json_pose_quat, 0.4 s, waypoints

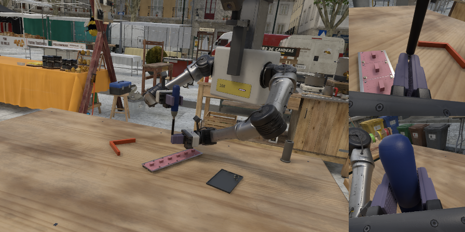R 502 -14 272, 26 96 2, 96 -26 0, 32. L 491 -16 93, 90 -43 0, -43 -90 0, 3. Base. Camera 1240 689 501, -69 -66 -28, -71 70 9
{"right": {"position": [0.502, -0.014, 0.272], "rotation": [0.432, -0.558, -0.425, -0.566], "gripper": 0.032}, "left": {"position": [0.491, -0.016, 0.093], "rotation": [0.156, 0.690, -0.157, 0.689], "gripper": 0.003}, "base": [0.000, 0.000, 0.000]}

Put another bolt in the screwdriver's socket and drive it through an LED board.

{"right": {"position": [0.501, -0.014, 0.269], "rotation": [0.426, -0.554, -0.432, -0.570], "gripper": 0.000}, "left": {"position": [0.490, -0.016, 0.093], "rotation": [0.156, 0.693, -0.157, 0.687], "gripper": 0.005}}
